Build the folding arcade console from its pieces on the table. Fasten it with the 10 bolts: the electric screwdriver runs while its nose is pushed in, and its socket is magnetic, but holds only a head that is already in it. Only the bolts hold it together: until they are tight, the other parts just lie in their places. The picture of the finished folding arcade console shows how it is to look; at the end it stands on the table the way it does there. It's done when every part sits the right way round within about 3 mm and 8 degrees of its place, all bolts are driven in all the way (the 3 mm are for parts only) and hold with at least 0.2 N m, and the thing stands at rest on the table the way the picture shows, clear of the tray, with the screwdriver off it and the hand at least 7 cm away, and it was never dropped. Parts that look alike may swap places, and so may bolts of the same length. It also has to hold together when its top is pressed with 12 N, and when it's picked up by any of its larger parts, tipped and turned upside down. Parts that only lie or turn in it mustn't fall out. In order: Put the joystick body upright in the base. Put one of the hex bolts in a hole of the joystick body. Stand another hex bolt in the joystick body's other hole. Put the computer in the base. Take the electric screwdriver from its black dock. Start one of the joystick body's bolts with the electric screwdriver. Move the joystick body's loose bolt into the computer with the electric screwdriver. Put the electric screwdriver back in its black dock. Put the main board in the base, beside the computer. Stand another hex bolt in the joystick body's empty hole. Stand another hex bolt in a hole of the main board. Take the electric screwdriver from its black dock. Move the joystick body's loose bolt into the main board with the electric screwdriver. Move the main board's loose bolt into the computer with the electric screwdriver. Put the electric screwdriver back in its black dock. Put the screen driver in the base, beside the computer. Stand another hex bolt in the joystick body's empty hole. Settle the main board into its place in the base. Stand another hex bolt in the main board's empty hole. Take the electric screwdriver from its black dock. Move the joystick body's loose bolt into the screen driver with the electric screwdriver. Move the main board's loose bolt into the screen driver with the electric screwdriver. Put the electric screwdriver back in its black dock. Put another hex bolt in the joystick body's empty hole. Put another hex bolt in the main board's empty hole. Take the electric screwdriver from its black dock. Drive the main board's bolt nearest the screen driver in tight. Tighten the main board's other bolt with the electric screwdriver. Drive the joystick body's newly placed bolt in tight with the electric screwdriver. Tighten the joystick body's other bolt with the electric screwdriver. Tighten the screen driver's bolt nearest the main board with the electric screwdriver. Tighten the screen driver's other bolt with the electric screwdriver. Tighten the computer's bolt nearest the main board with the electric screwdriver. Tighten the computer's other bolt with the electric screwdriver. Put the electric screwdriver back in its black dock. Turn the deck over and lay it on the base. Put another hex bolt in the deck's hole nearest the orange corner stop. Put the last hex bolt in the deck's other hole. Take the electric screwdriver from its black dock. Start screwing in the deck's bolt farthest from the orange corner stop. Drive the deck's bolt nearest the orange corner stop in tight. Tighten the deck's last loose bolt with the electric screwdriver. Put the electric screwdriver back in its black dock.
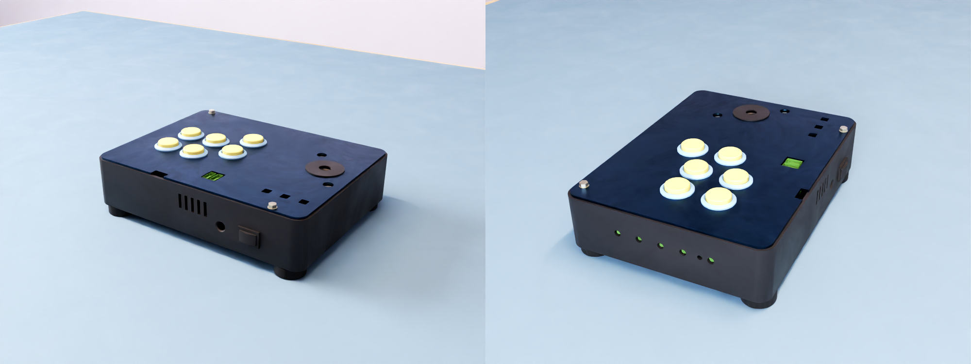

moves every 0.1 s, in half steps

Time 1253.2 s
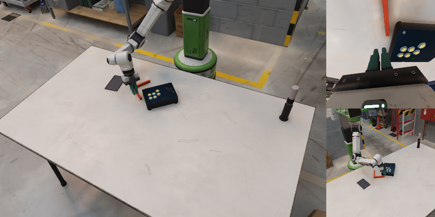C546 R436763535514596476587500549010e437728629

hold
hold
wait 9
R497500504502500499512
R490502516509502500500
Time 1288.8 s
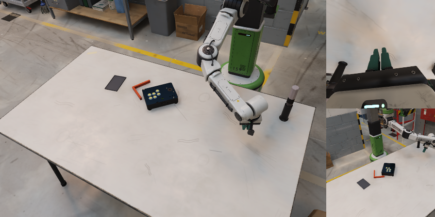C546 R586761458499597526400498505010e539682507

R560456530493538508540
R574448534489544510540
R578444539489546510534
R581442540491548509500
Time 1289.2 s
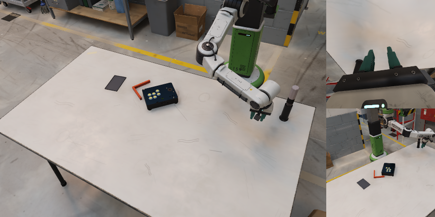C546 R601750465500598519407493535042e539677506

R579440541493550508500
R579440541493550508500
R579442541492550506500
R581442540489550505500
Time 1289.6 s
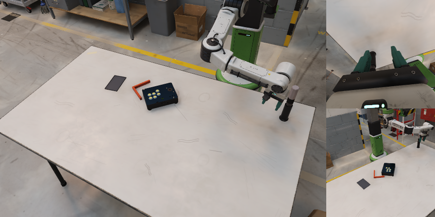C546 R618738474500599513426491567058e544670502

R580442538491550505500
R580444538491550505500
R575448538490548503500
R572452535492544502500e554476482
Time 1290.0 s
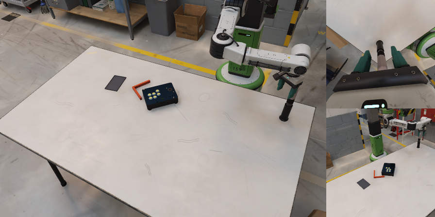C546 R635726482500600505455495589058e554662497

R565456530494540501500
R553468525496534500500
R539480520496526500500
R523498511497514499500
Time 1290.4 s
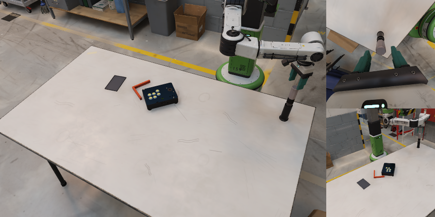C546 R646719488500600501479499598058e564658494

R511510504497506499500
R503510501
hold
hold
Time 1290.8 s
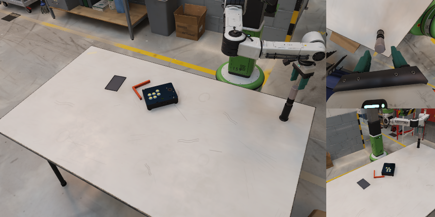C546 R648720488500600500482500598058e565658494

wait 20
R500502500500500500492
R500514500
R499532498
R499550498
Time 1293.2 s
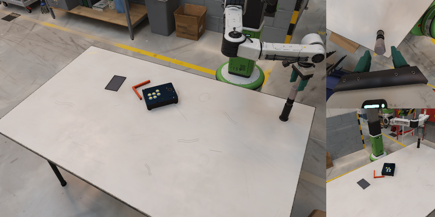C546 R648724488500600500482500598058e565660494

R499558498503498501500
R497558499501498502493
R499550498500500500500
R500536500
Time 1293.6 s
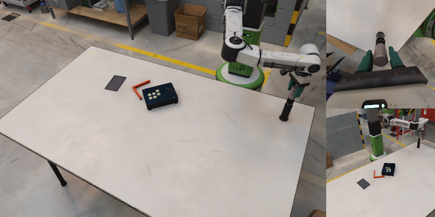C546 R647736487499600501481499598046e566667494

R500524500
hold
R498502501
hold
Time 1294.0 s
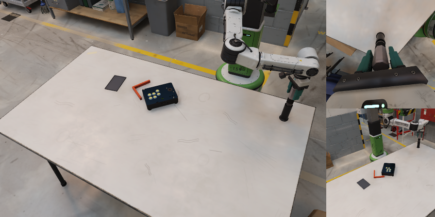C546 R647739488500600501481499598046e566669494

R500500500
hold
R500500500500500500460
R500498500500500500460
R500498500500500500460
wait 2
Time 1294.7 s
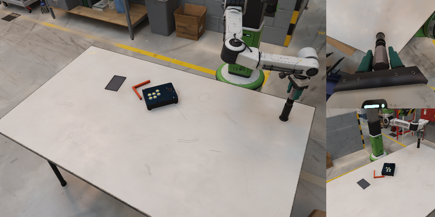C546 R647739487500600501481499598040e566669494

R500500500500500500460
hold
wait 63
R501494502
R499480503
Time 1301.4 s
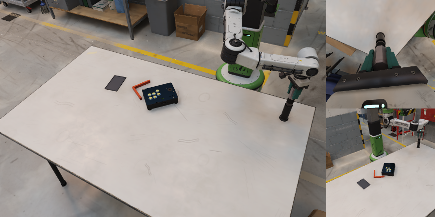C546 R647739487500600501481499598033e566669494

R499458503
R500432500
R503416501
R503410501
